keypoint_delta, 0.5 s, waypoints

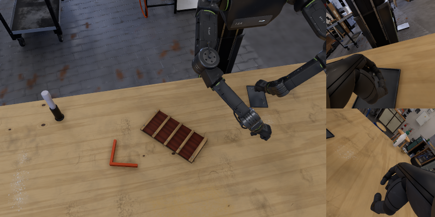R 454 1093 571, 0 100 0, 100 0 1, 12, tips 14 22 90, 14 56 92, 5 36 62, -8 34 55, -18 33 50. L 557 1170 896, 21 96 18, 63 1 -77, 0, tips 15 -33 90, 16 -43 92, 5 -37 56, -8 -35 50, -18 -34 46. Base. Camera 1200, 1 84 55, 100 -1 0

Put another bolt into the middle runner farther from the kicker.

R479504507500500500500500501t500500500i501501500m500500500r500500500l500500500 L499490499500502494495502501t501498499i500502499m500500501r500500500l500500500 B500500500
